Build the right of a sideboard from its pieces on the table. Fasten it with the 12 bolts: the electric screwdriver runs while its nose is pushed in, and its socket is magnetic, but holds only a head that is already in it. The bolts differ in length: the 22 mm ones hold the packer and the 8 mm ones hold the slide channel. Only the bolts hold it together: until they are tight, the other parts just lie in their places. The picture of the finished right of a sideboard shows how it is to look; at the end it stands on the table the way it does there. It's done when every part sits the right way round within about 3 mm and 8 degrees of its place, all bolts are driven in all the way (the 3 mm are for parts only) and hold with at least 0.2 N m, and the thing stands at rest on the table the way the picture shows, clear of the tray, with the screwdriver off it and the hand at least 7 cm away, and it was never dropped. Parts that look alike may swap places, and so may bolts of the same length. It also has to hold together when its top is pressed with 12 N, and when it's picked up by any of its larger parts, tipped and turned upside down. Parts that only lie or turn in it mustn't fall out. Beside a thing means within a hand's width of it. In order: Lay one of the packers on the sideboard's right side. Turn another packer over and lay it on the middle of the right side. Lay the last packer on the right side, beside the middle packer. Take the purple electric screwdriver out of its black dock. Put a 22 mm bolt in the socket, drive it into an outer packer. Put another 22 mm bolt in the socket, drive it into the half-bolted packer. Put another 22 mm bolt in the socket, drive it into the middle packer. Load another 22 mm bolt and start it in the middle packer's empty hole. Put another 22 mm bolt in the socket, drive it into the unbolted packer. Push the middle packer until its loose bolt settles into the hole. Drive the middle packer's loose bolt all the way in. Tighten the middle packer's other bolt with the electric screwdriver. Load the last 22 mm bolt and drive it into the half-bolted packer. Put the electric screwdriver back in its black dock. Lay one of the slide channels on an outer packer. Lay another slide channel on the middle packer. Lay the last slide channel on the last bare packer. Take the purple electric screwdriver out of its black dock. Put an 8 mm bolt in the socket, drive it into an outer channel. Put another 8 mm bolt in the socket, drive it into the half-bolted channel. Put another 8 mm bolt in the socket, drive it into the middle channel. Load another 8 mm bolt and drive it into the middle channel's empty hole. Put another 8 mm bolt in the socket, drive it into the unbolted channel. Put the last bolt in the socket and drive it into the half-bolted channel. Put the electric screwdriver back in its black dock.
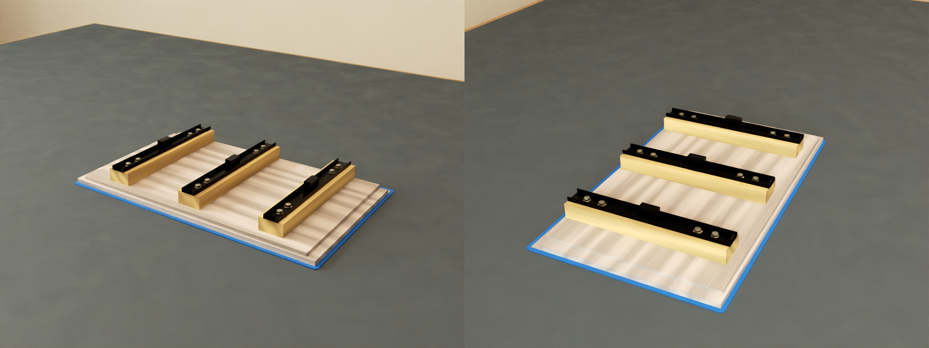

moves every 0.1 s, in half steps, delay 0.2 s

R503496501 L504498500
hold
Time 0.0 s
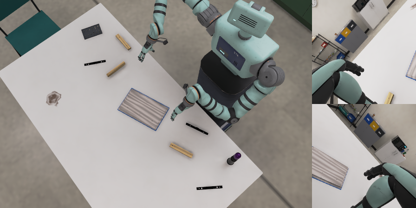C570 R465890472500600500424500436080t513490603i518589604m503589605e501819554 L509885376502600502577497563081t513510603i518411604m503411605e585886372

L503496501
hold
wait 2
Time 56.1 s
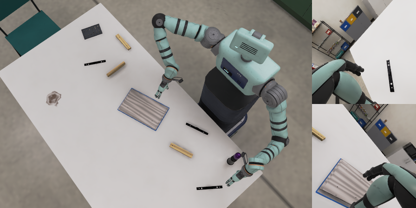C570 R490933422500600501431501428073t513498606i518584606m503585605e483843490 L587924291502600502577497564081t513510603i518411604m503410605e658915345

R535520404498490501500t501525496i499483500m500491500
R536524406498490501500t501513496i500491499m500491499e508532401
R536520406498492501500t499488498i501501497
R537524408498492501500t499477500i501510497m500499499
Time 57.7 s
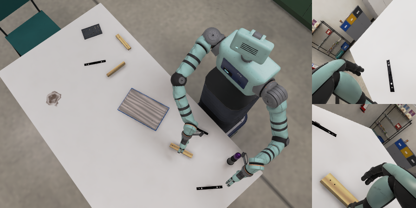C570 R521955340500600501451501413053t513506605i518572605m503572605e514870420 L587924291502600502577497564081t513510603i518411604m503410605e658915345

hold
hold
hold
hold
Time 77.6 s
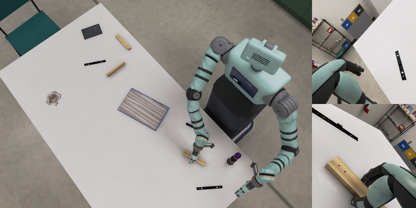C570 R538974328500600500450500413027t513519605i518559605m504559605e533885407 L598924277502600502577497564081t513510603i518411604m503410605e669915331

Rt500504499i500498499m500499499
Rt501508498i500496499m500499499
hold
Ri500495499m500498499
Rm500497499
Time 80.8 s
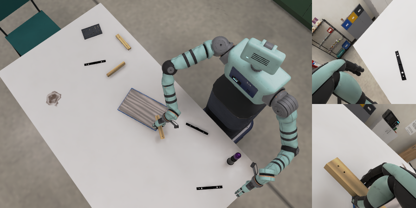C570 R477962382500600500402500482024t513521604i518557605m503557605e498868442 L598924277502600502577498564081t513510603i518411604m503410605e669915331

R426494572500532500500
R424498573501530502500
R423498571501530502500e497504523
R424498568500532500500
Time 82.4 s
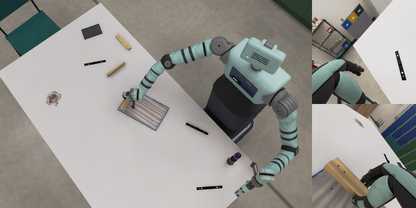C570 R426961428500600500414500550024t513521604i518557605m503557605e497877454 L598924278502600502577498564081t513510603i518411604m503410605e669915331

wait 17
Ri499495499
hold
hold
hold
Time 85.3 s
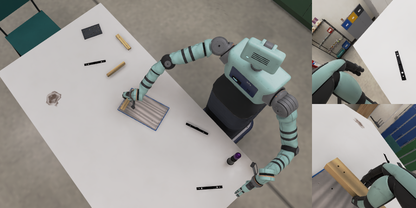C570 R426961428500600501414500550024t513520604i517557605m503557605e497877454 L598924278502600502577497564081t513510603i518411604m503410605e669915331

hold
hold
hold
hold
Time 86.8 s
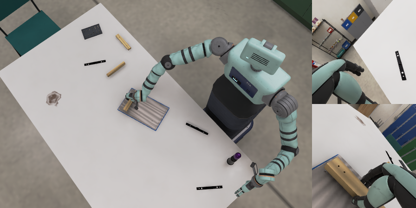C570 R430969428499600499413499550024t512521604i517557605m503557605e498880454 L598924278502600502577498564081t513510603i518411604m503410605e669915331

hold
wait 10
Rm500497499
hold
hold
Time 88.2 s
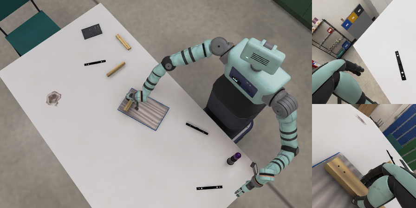C570 R431970428499600499413499550024t512521604i517557605m503557605e498881454 L598924278502600502577497564081t513510603i518411604m503410605e669915331

hold
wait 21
R499496503502500499500
R499498503503498498500
R501500502
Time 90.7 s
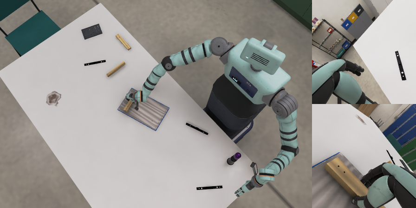C570 R430970428499600500413499550024t512520604i517557605m503557605e498881454 L598924278502600502577497564081t513510603i518411604m503410605e669915331

R501502502
R502502503
R504502502
hold
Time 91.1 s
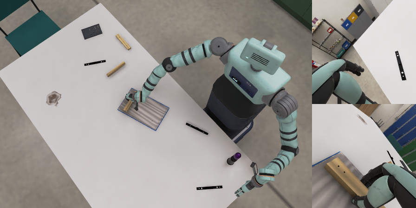C570 R430971429500600501413499549024t512520604i517557605m503557605e499883453 L598924278502600502577497564081t513510603i518411604m503410605e669915331

Rt501505499i500496500
Rt501505499
Ri500496499
Rt500505499m500498500
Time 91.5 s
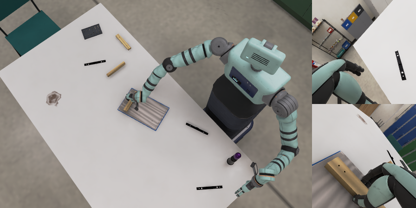C570 R430972429500600501413499549019t513524604i517555605m503556605e499883452 L598924278502600502577498564081t513510603i518411604m503410605e669915331

Rt500506499
Ri500496499
Rm500498499
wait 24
Rt501506499
hold
hold
hold
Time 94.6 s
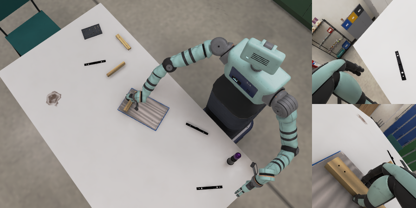C570 R430972428500600501413499549018t513524604i517554605m503555605e499883452 L598924278502600502577498564081t513510603i518411604m503410605e669915331

Rt500503499i500498500m500499500
Rt500501500i500499500m500499500
Rt500499500i500501500m500501500
Rt500498500i500502500m500502500
Rt500498500i500502500m500503500
Rt500497500i500503500m500503500
Rt500490500i500508500m500508500
Rt500486500i500510500m500509500
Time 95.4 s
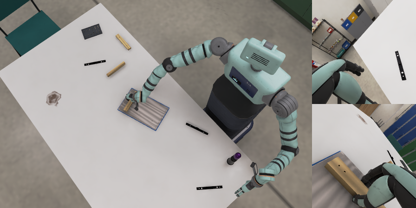C570 R430972428500600501413499549022t513523604i518557605m503558605e499883452 L598924278502600502577498564081t513510603i518411604m503410605e669915331

Rt500485500
Rt500489499m500504500
Rt500493499
Rt500501500i500501500
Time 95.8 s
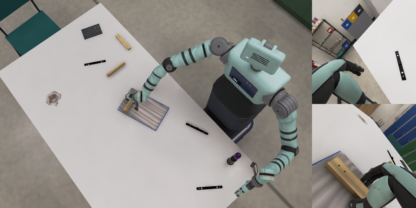C570 R430972428500600501413499549045t513509604i518566605m503566605e499883452 L598924278502600502577497564081t513510603i518411604m503410605e669915331

R503476501t500504501
R504436500t500505501
R505426502
R505456502t500502500
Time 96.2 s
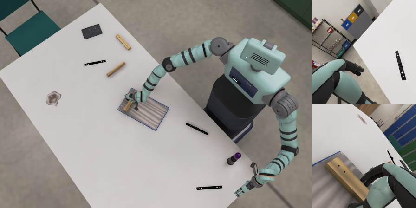C570 R430968428499600501413499549047t513508604i518567605m503567605e497876456 L598924278502600502577497564081t513510603i518411604m503410605e669915331

hold
hold
hold
hold
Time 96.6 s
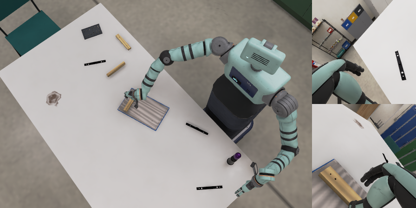C570 R431960428499600501413499549044t513511605i518567605m503567605e495872458 L598924278502600502577498564081t513510603i518411604m503410605e669915331

hold
hold
hold
hold
hold
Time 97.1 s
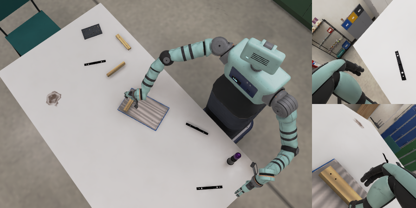C570 R431960428500600501413499549044t513511605i518567605m503567605e495872458 L598924278502600502577497564081t513510603i518411604m503410605e669915331

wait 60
L503480501
L504444502
L505434504
L502462503
L501488502
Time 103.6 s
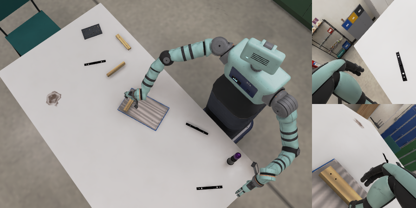C570 R431960428500600501413499549044t513511605i518567605m503567605e495872458 L598918278502600502577498564081t513510603i518411604m503410605e670912328

hold
hold
hold
B500498500
B500491500
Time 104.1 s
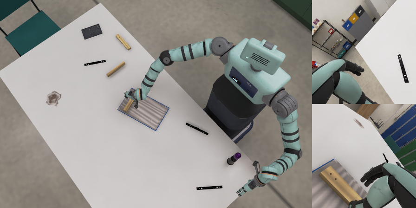C570 R431960428500600501413499549044t513511605i518567605m503567605e495872458 L598914278502600502577497564081t513510603i518411604m503410605e670910325

B500482500
B500473500
B500464501
B500456501
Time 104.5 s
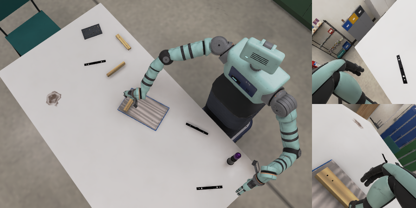C570 R428960432499600501413499549044t513511605i518567605m503567605e490872464 L596914281501600502577497564081t513510603i518411604m503410605e666910331

B500450500
B500444500
B501439501
B501436501
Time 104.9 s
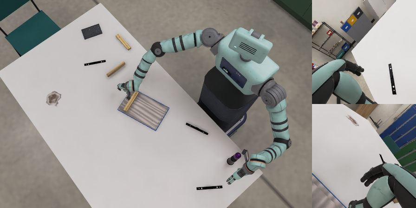C570 R414960448500600501413499549044t513511605i518567605m503567605e476872480 L582914298502600502577497564081t513510603i518411604m503410605e652910348

B500434500
B500432500
B500433501
B500435501
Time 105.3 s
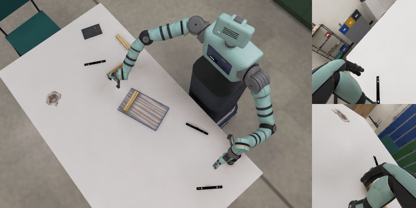C570 R395961469500600501413499549044t513511605i518567605m503567605e457872503 L563914320502600502577497564081t513510603i518411604m503410605e633910371

B500438500
B500442500
B500448500
B501454500
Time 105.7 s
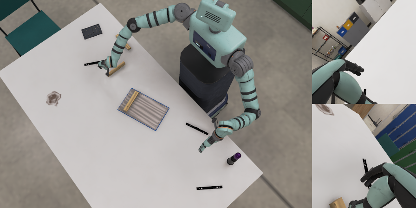C570 R377961492500600501413499549044t513511605i518567605m503567605e439872524 L545914342502600502577497564081t513510603i518411604m503410605e615910392

B501461501
B500470501
B500478500
B500487500
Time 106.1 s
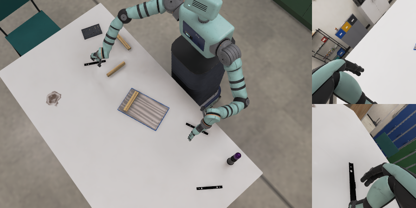C570 R365961505500600501413500549044t513511605i518567605m503567605e429872535 L533913356502600502577497564081t513510603i518411604m503410605e605910403

hold
hold
hold
hold
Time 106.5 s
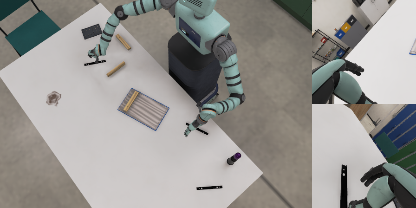C570 R361961509500600501413499549044t513511605i518567605m503567605e425872539 L529914360502600502577497564081t513510603i518411604m503410605e602910408

hold
hold
hold
hold
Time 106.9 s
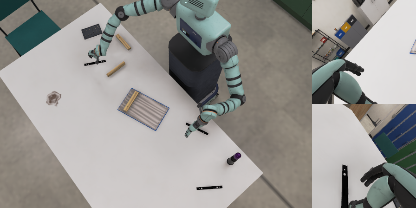C570 R361960509500600501413499549044t513511605i518567605m503567605e425872539 L530914360502600502577497564081t513510603i518411604m503410605e602910408

hold
hold
hold
hold
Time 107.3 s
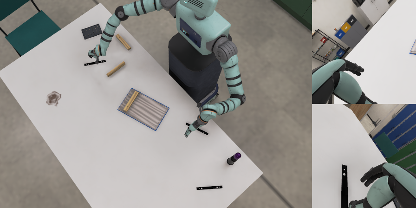C570 R361960509500600501413499549044t513511605i518567605m503567605e425872539 L530914360502600502577497564081t513510603i518411604m503410605e602910408

hold
hold
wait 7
R516496512500492500500
R533494525500480500500t500499500i500501500m500501500
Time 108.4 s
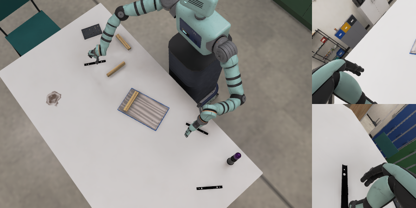C570 R361960509500600501413499549044t513511605i518567605m503567605e425872539 L530914360502600502577497564081t513510603i518411604m503410605e602910408

R550490540500466500500
R568486556500454500500i500502500m500502500
R579488563499450498500
R582490564498450497500t500499500
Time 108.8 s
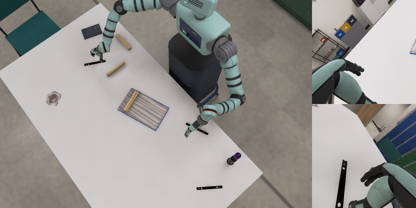C570 R370959515499600501405498530045t513510605i518568605m503568605e424862555 L530914360502600502577497564081t513510603i518411604m503410605e602910408

R579490563498448497500i500501500e523466593
R579492563501448497500t500498500i500501500m500501500
R578490561501448497500
R576486561499448498500i500501500m500502500
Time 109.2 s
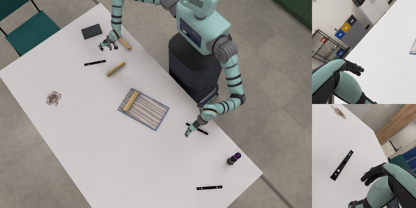C570 R387957529499600501400499491047t513509605i518570605m503569605e429855576 L530914360502600502577497564081t513510603i518411604m503410605e601910408

R578486564499448498500t500499500i500501500
R579488566499450498500t500499500i500501500
R567490554499458498500t500499500i500501500
R552492539499468498500
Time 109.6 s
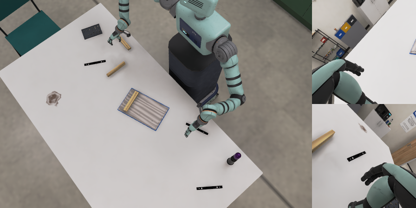C570 R405955543499600501411499454050t513508605i518571605m503571605e439849594 L530914360502600502577497564081t513510603i518411604m503410605e601910408

R531494522499482498500
R511498507501494497500
R502498503
hold
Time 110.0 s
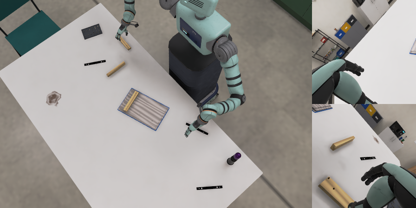C570 R414954550499600500422500437051t513508605i518571605m503571605e444846599 L530914360502600502577497564081t513510603i518411604m503410605e601910408

hold
hold
hold
hold
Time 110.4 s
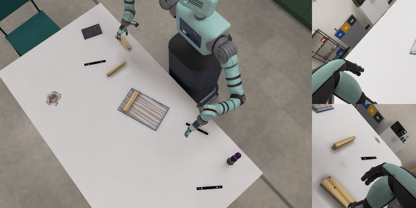C570 R414954550500600501422501437051t513508605i518571605m503571605e444846599 L530914360502600502577497564081t513510603i518411604m503410605e601910408

hold
hold
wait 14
R502506499t500501500i500499500
R503534494498498501500t500505500i500497500m500498500e478528481
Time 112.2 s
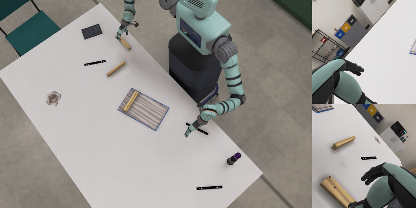C570 R414954550500600501422501437051t513508605i518571605m503571605e444846599 L530914360502600502577497564081t513510603i518411604m503410605e601910408

R504562491t500509500i500494500m500497500
R504566491t500512499i500492500m500496500
R503558494t500508499m500496500
R502546496t501510498i500493499m500494499
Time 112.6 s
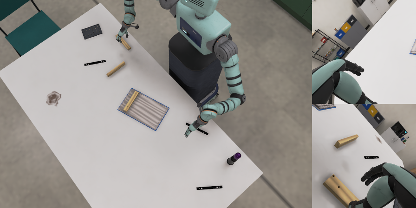C570 R414964548500600500423500436042t513513605i518567605m503569605e439856594 L530914360502600502577497564081t513510603i518411604m503410605e601909408

R503534498t500495500i500502500m500498500e488532484
R503516501
Rt499492501
R500496500
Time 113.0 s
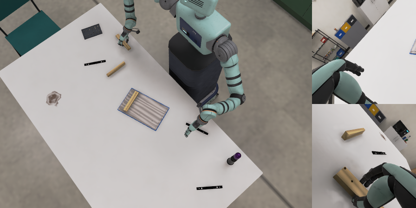C570 R415974548500600500423500436032t513519604i518562605m503565605e436863591 L530914360502600502577497564081t513510603i518411604m503410605e601910407

Rt500503500i500496500m500497500
Rt500505500i500495500m500495500
Rt500505500i500495500
Rt500504500i500495500m500495500
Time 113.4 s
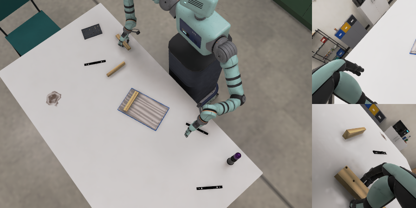C570 R414974547500600500423500436036t513515604i518563605m503564605e436863591 L530914360502600502577497564081t513510603i518411604m503410605e601910407

Rt500504500i500495500m500495500
Ri500495500m500495500
Rt500501500i500499500m500495500
Rt500503500i500498500m500500499
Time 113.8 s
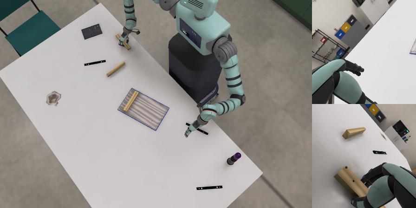C570 R414974547500600500423500436026t513519604i518558605m503558605e436863591 L530914360502600502577497564081t513510603i518411604m503410605e601910407

Rt501508498i500495498m500499499
Rt501513497i500492498m500498499
Rt501512497m500497499
Ri500492498m500495499
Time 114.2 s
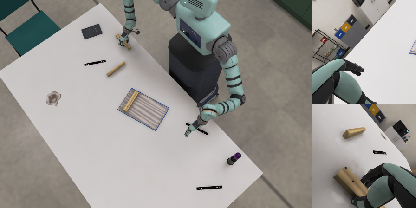C570 R414974548500600500423500436024t513521604i518557605m503558605e436863591 L530914360502600502577497564081t513510603i518411604m503410605e601910407

hold
hold
hold
Ri499492498
hold
hold
hold
Rt501512497
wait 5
R501494502 L499498503
R503476501 L487500514506504503500t500499500i500501500m500501500
R503456498498498501500t500511497 L473502529514508508500t500498501i500502501m500502500
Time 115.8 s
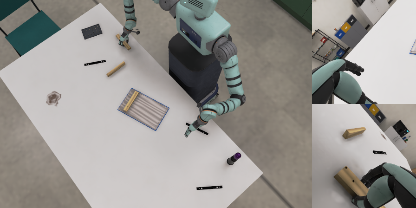C570 R414974548500600500423500436023t513521604i518556605m503557605e436863591 L530914360502600502577497564081t513510603i518411604m503410605e601910407

R511444482495490512500 L452504545524514514500t500494501i500504501m500503500e476506502
R520440463492482523500 L437506559533518518500t500497501
R529452442487476535500 L431506564534520520500t500496501m500501500e459514505
R538470425483470544500 L427506566535520521500t500498500i500502500m500502500
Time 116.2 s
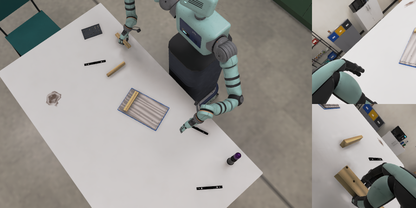C570 R416963543491600497428491431023t513521604i518556605m503557605e439856594 L519915370494598519583494555080t513506604i518415605m503413605e597911407

R543476418483466547500 L426506567537520520500t500497500m500501500
R543476418482464549500e486552476 L427508566536520519500t500490501i500506501m500504500e448524513
R543478418480464550500 L431506564534520520500t500479501i500513501m500508500
R543480418482464549500 L432504562535520521500t501474500i500517501m500510500
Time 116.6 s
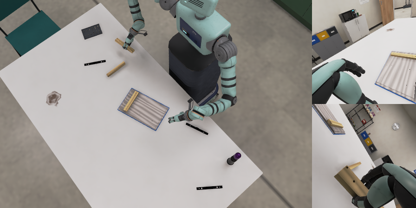C570 R423957528464592482451465420023t512520604i518556605m503557605e438861593 L504917384486589543591494542075t513503605i518417605m503414605e589914408

R542482416482464549500 L430504563535520521500t501472496i499519499m500511500e439522526
R541482417482464549500 L429506565535520521500t501482495i500514498m500512499
R539482418481464548500e490552450 L427508566534520520500t499516500i500493499m500503500e433518536
R537482419481464548500 L427510566536518519500t499514502i501496500m500507501
